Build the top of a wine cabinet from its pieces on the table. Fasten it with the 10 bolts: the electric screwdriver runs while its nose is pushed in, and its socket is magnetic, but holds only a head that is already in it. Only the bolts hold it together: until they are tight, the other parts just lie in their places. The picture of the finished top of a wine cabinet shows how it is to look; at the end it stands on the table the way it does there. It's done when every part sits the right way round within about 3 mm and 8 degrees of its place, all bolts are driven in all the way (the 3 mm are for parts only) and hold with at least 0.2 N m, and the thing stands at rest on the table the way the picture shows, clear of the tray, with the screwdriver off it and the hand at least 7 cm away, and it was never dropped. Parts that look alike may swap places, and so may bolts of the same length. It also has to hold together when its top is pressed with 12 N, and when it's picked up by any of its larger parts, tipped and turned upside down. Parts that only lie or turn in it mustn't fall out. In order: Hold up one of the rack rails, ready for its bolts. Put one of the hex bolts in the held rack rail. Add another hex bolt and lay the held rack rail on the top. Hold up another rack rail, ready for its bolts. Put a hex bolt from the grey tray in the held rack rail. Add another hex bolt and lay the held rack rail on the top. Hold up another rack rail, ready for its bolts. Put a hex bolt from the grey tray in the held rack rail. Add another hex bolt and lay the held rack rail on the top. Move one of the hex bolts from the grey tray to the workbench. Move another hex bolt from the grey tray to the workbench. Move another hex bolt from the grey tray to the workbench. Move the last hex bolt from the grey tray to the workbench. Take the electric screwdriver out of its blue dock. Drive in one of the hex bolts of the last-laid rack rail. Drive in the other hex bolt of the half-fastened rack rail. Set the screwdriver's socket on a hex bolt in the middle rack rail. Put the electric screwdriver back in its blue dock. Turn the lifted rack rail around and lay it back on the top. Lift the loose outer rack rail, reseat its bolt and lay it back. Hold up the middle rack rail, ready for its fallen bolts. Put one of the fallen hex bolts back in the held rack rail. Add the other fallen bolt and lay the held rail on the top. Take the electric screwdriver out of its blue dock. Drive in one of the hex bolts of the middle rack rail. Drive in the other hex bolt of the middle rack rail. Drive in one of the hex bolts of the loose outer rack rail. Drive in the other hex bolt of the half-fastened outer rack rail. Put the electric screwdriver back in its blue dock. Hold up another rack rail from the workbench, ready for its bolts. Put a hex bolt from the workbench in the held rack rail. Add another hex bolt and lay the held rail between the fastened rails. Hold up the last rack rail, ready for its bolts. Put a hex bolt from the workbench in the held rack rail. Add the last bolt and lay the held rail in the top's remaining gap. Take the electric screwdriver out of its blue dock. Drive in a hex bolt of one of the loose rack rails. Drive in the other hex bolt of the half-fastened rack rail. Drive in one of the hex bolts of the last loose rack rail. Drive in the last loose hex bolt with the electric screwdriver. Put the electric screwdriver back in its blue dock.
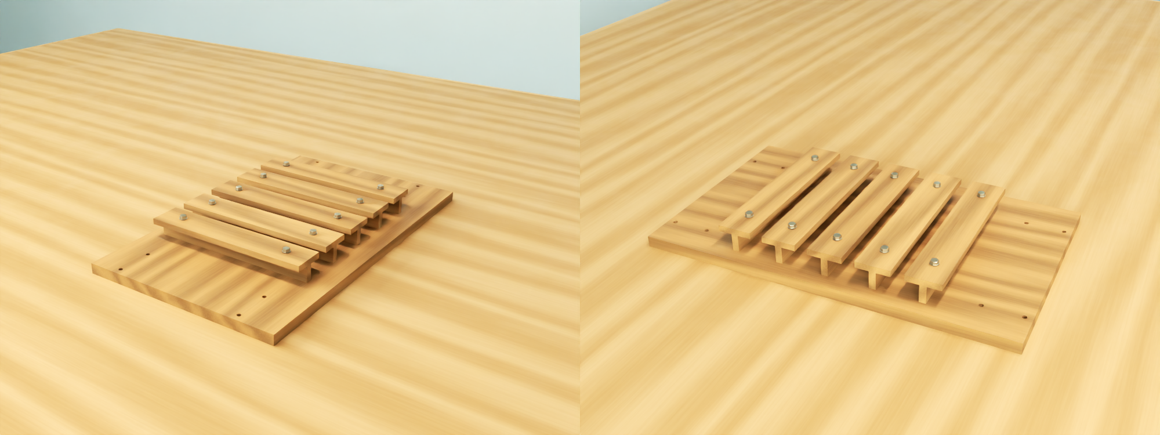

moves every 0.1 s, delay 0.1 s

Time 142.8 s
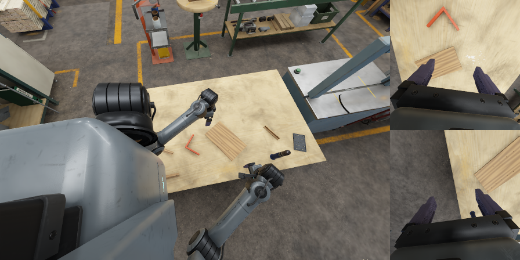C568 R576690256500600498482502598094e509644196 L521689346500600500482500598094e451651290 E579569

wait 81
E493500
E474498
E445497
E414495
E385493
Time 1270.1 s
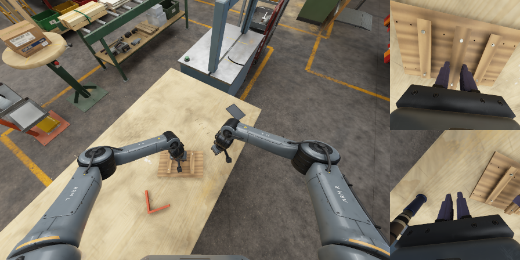C563 R536699315502600501414502450014e593599281 L476717307500600500400500502028e417610278 E500564

L500503500
hold
hold
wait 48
L500503500
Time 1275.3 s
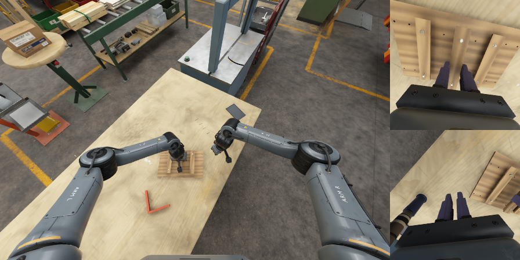C563 R536699315502600501414502450014e593599281 L476718307500600501400500502028e417610278 E500564

L500507499
L500509499
L499507499
L499505500
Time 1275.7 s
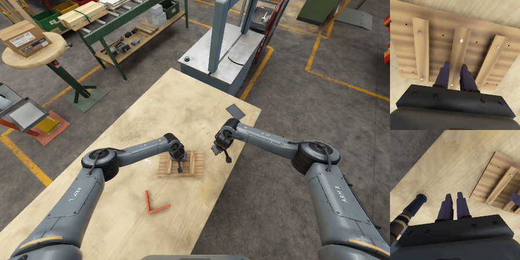C563 R536699315502600501414502450014e593599281 L476721307500600500400500502028e418612277 E500564

L500504501
L500503500
L500502500
L500502500
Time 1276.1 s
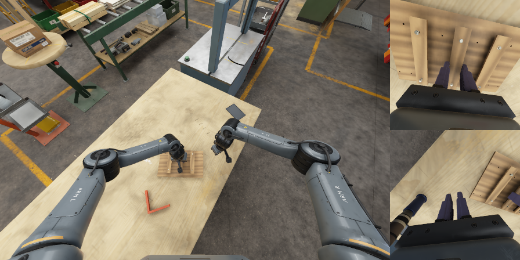C563 R536699315502600501414502450014e593599281 L476722307500600501400500502028e419613277 E500564

hold
hold
hold
hold
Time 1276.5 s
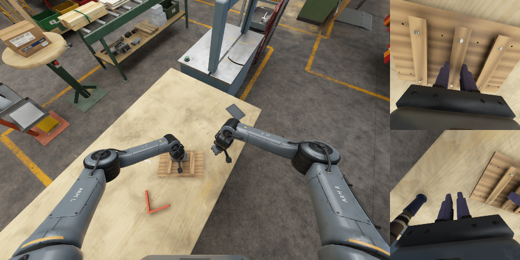C563 R536699315502600501414502450014e593599281 L476722307500600501400500502028e419613277 E500564

hold
hold
hold
hold
hold
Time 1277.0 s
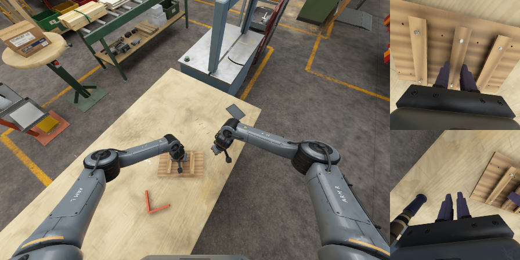C563 R536699315502600501414502450014e593599281 L476722307500600501400500502028e419613277 E500564

hold
hold
hold
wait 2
L501501500
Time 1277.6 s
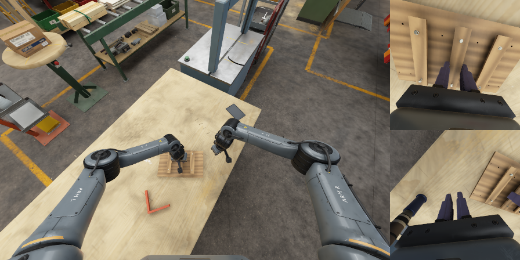C563 R536699315502600501414502450014e593599281 L476722307500600501400500502028e419613277 E500564

L502501500
L501500499
L499499498
L497500499
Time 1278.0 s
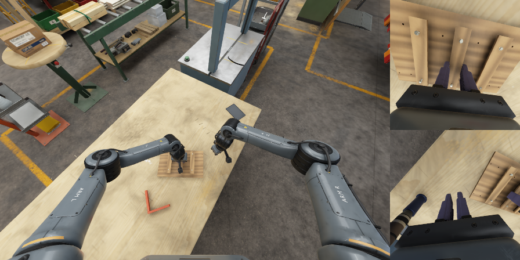C563 R536699315502600501414502450014e593599281 L476723306500600501400500502028e419613277 E500564

L498500501
L500500502
L502500502
L502500500
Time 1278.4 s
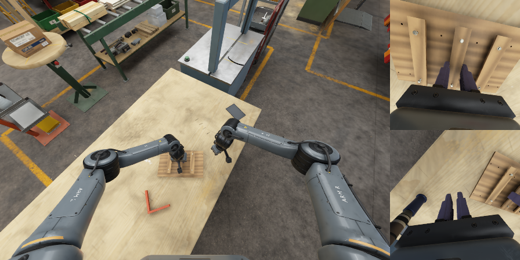C563 R536699315502600501414502450014e593599281 L476723307500600501400500502028e419613277 E500564

hold
L499500498
L498500499
L498500501
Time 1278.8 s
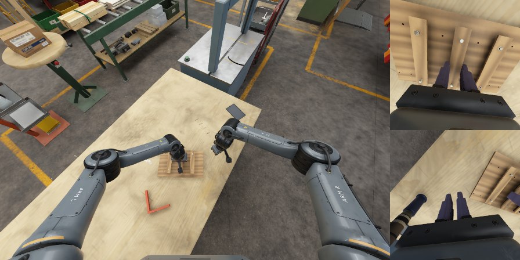C563 R536699315502600501414502450014e593599281 L476723306500600501400500502028e419613276 E500564

L500500502
hold
L502500500
L501500499
